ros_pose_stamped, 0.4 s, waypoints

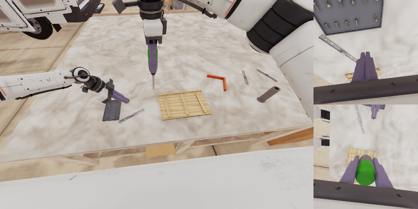R 520 -31 293, 0 0 -100, 100 3 0, 38. L 532 134 58, 7 -53 -84, 100 4 6, 2. Base. Camera 142 -7 563, 56 -6 -82, -11 -99 0
right_pose: {position: {x: 0.5202, y: -0.0307, z: 0.2932}, orientation: {x: -0.695, y: -0.719, z: 0.000, w: 0.002}}
right_gripper: {position: 0.0379}
left_pose: {position: {x: 0.5323, y: 0.1339, z: 0.0581}, orientation: {x: 0.672, y: 0.685, z: -0.172, w: 0.222}}
left_gripper: {position: 0.0018}
base: {forward: 0.0000, left: 0.0000, turn_left: 0.000}

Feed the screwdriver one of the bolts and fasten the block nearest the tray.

right_pose: {position: {x: 0.5200, y: -0.0309, z: 0.2945}, orientation: {x: -0.695, y: -0.719, z: 0.000, w: 0.001}}
right_gripper: {position: 0.0279}
left_pose: {position: {x: 0.5221, y: 0.0492, z: 0.0872}, orientation: {x: 0.547, y: 0.638, z: -0.329, w: 0.432}}
left_gripper: {position: 0.0000}
